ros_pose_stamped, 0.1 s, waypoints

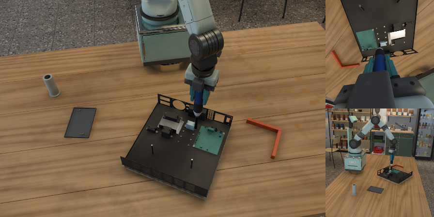R 444 37 196, -1 0 -100, -53 -85 1, 32. Camera 1050 -164 892, -64 8 -76, 15 99 -2
pose: {position: {x: 0.4441, y: 0.0367, z: 0.1963}, orientation: {x: 0.961, y: -0.278, z: -0.006, w: 0.002}}
gripper: {position: 0.0322}

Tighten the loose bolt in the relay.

pose: {position: {x: 0.4441, y: 0.0368, z: 0.1902}, orientation: {x: 0.961, y: -0.277, z: -0.005, w: 0.003}}
gripper: {position: 0.0009}
